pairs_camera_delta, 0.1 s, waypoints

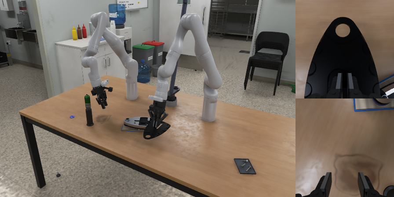R -303 40 1710, 25 90 37, -16 41 -90, 42. L 49 144 1455, -17 98 13, -85 -21 49, 7. Camera 844, 0 -91 -42

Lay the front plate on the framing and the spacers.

R: position x=-75 y=-4 z=+3 rotation rx=+1.1 ry=+5.1 rz=+7.8 | L: position x=-28 y=-27 z=+40 rotation rx=+0.7 ry=+18.3 rz=+7.9 grip=-1
